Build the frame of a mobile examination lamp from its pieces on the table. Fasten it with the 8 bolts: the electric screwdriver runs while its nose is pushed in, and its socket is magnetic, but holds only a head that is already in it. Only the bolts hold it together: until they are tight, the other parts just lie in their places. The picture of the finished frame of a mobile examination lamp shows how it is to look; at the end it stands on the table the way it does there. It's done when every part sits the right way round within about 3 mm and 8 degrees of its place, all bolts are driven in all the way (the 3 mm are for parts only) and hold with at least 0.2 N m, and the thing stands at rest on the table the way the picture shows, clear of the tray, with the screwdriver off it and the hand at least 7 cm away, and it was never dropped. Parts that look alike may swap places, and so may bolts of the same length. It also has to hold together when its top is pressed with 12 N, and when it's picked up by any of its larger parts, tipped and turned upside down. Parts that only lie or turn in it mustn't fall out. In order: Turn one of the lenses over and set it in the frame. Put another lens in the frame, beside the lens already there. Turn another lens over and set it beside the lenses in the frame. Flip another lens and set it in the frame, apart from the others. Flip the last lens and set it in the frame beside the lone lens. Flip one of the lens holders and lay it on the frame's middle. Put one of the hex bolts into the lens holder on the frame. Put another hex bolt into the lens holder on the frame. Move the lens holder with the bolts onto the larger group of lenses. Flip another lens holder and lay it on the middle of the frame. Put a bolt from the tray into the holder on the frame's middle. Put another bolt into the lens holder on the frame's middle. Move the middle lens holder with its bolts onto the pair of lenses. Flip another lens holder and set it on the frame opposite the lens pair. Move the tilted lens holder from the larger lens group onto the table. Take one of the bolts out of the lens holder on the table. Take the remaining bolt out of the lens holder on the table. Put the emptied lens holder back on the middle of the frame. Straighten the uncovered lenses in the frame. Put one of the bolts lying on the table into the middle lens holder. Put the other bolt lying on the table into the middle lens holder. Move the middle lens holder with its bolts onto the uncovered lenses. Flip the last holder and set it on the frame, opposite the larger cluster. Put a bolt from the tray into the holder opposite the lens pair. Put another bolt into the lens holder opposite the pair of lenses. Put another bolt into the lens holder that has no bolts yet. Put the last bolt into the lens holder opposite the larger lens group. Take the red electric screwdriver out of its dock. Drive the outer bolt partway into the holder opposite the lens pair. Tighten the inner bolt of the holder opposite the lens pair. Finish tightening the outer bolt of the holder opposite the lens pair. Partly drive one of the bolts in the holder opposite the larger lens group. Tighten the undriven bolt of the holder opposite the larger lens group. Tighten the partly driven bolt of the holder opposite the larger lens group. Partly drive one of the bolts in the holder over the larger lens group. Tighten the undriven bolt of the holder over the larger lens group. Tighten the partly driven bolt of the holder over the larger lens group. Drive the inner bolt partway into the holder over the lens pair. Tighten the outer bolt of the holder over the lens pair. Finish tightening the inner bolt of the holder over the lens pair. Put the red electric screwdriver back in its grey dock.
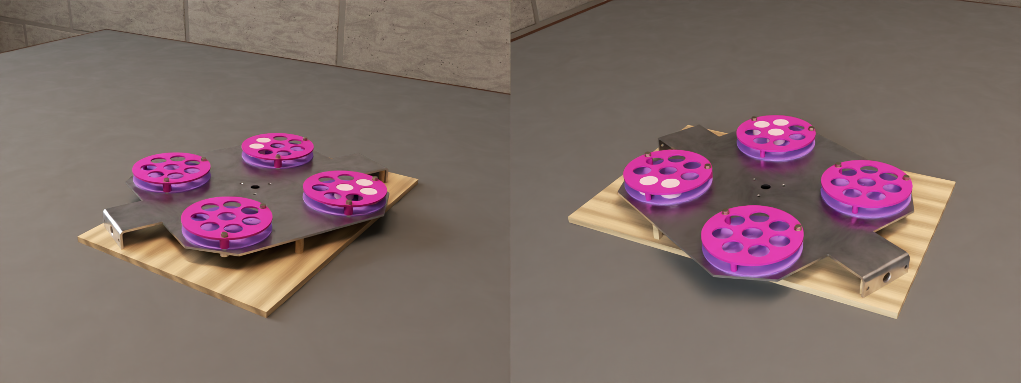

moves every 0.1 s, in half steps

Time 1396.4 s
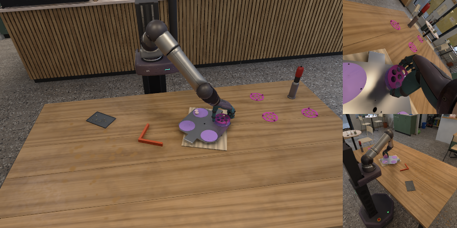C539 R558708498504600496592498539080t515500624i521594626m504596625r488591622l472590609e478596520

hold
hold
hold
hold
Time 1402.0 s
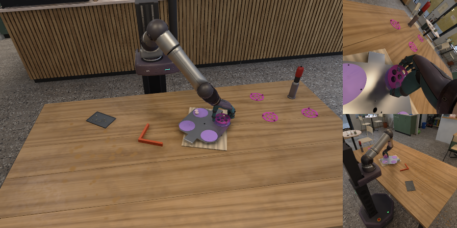C539 R559708498502600496592500539080t515500624i521594625m504596625r488591622l472590609e479596520

hold
hold
hold
hold
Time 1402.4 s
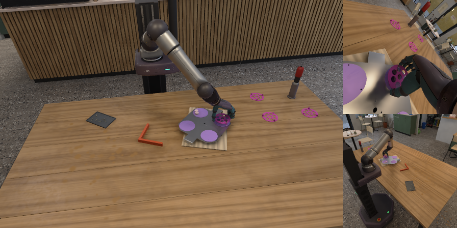C539 R559708498502600496592500539080t515500624i521594625m504596625r488591622l472590609e479596520

hold
hold
Rm501495501
hold
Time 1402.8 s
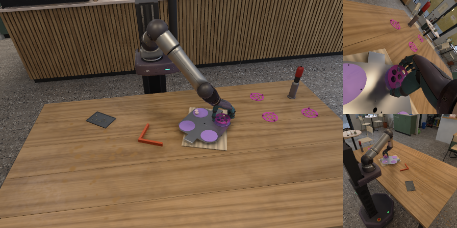C539 R559708498502600496592500539080t515500624i521594625m504596625r488591622l472590609e479596520

R497496502
Rm500496500
hold
R498498501
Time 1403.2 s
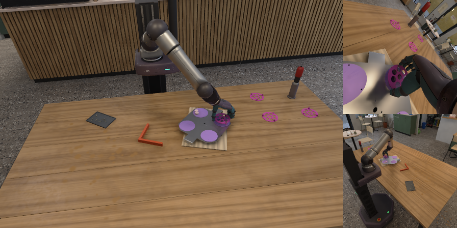C539 R558708498502600496592500539080t515500624i521594625m504596626r488591622l472590609e478596520

hold
hold
hold
hold
